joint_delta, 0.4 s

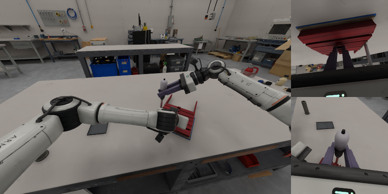R joints 80 38 -68 73 -59 65 -53, 601 -63 175, 15 82 -55, 98 -17 0, 30. L joints 83 4 -96 95 -149 66 -102, 548 -150 60, 69 -37 -61, 47 88 0, 17. Torso joints 230. Base. Camera 158 3 456, 82 3 -57, 4 -100 0

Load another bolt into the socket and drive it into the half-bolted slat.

R496499498500497498499490 L500500500500501500500483 B500500500
